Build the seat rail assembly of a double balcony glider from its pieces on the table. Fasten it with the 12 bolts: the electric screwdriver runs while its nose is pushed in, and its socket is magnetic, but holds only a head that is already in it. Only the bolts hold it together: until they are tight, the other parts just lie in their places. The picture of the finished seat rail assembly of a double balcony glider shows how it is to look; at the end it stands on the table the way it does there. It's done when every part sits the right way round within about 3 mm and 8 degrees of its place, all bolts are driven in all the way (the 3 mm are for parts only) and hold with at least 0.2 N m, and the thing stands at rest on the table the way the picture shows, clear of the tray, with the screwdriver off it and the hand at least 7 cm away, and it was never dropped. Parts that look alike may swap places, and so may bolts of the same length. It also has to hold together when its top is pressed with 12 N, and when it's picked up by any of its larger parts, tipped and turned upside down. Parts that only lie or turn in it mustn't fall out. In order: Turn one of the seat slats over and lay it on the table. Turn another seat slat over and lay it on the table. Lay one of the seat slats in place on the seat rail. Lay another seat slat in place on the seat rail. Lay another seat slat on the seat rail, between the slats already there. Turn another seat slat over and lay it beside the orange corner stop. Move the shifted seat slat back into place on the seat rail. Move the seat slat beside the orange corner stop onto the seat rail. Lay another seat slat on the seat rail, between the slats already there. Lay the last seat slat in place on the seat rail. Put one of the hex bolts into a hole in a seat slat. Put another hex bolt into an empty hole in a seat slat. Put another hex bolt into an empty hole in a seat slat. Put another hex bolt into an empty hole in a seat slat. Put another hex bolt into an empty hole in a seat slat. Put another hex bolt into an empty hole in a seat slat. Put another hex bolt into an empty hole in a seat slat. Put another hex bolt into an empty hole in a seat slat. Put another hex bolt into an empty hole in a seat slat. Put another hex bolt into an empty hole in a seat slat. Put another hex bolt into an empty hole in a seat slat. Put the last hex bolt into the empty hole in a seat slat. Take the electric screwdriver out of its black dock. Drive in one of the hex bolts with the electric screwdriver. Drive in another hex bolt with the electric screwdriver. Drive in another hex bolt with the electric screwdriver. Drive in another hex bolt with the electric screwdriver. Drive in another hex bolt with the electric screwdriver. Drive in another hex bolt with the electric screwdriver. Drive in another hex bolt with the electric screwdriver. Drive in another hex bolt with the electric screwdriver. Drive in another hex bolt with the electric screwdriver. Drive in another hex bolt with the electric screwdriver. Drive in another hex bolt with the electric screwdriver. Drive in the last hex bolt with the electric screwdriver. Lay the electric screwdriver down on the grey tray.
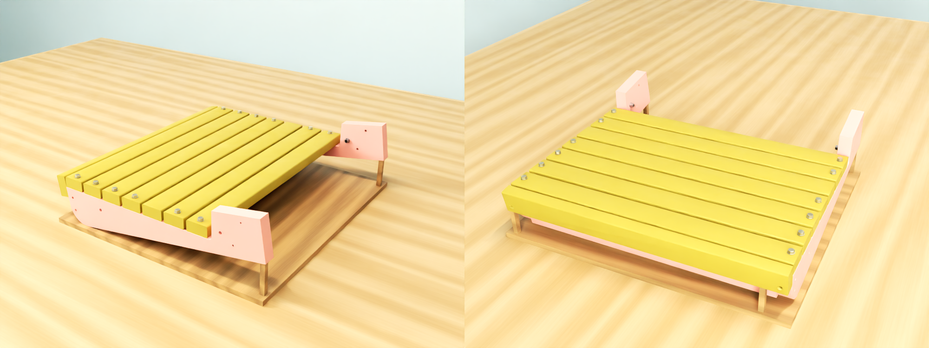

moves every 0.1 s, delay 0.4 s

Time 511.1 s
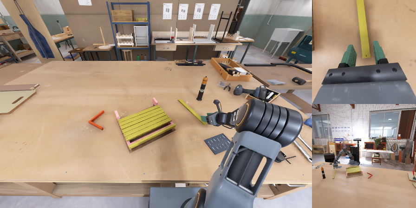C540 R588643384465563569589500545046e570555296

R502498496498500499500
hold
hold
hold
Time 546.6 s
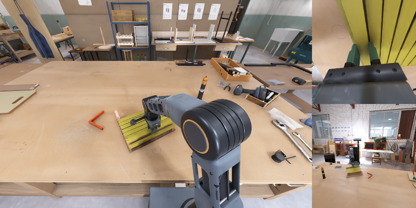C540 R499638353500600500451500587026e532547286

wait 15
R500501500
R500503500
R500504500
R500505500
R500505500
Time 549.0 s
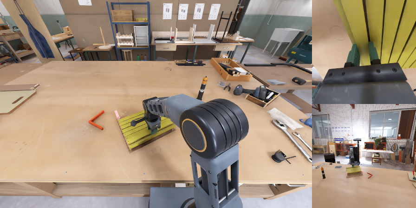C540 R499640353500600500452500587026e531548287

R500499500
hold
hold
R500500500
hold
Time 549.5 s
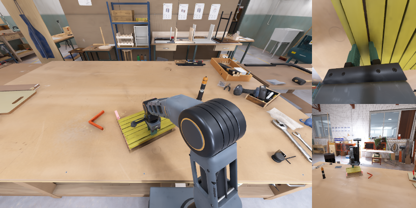C540 R499642353500600500452500587026e531548288

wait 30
R500500500500500500515
R500500500500500500510
hold
hold
hold
hold
R500499500
R501497500
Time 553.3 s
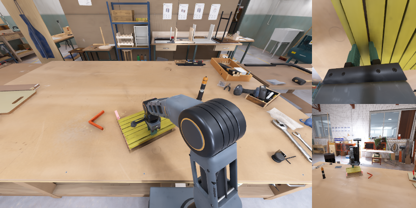C540 R499642353500600500452500587031e531548288

R501494500
R500491499
R500490499
R500491500
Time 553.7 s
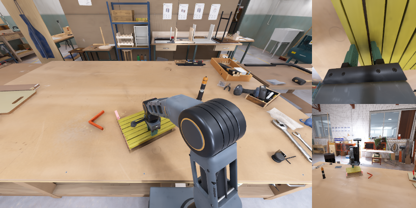C540 R499641353500600500452500587036e531548288

R500494501
hold
hold
hold
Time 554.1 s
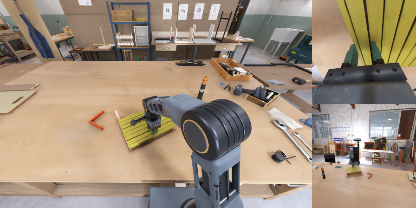C540 R499637353500600501452499587036e532547286

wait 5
R501498500
R500494500e500494500
R500487500e500486501
R500480500e500479501
R500475500e500475501
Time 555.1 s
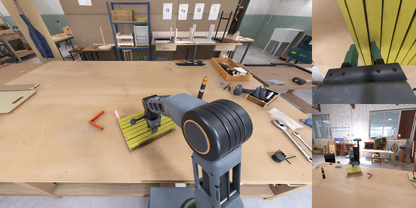C540 R499637353500600500452500587036e532547286

R500471500e500471501
R500469500e500466501
R500468500e499463502
R500468500e498460504
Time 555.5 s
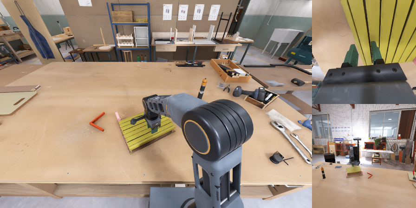C540 R499636353500600500452500587036e532546285

R500470500e497459505
R500475500e497460507
R500482500e496464508
R500488500e496470508
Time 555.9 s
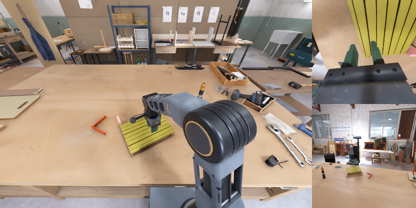C540 R499633353500600500452500587036e533545284

Re497480507
hold
hold
hold
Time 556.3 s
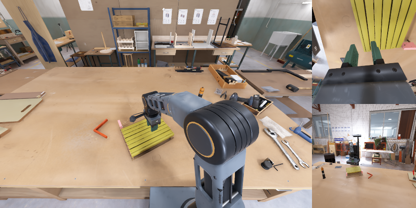C540 R499633353500600500452500587036e532545285

hold
hold
hold
hold
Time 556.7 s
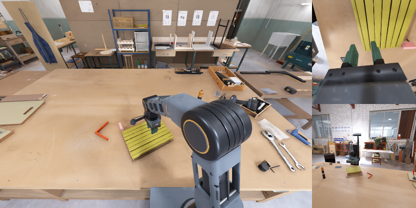C540 R499637353500600500452500587036e532547286

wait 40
R504499499499499500500
R508499499499497499540
R518499498499493498540
R528500496497489497540
R538502495495485496540
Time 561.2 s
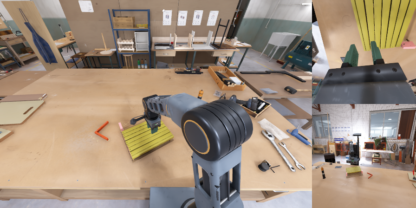C540 R499637353500600500451500587036e532547286

R545504495494481495540
R548507494493479495540
R549509492492479496540
R548510492492480497533
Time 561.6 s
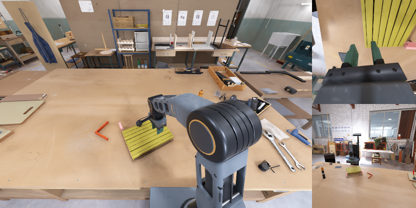C540 R511637351504600496438506578043e535546284

R547511493491480498500
R546513494490481499500
R545513495490482500500
R546513494490482501500
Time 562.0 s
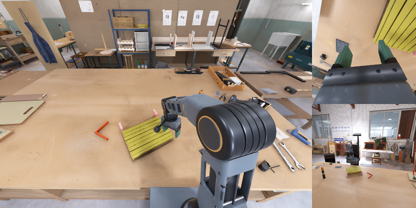C540 R529640348511599488420516558074e539546284

R546513494490482502500
R546514494489482502500
R545515493488482503500
R544516493488482505500
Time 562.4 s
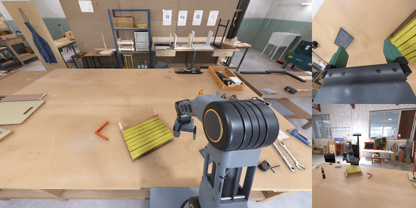C540 R552646345516596477406522526094e545547289

R545516494489483506500
R545516495489484507500
R543515495489485507500
R540514495491487507500
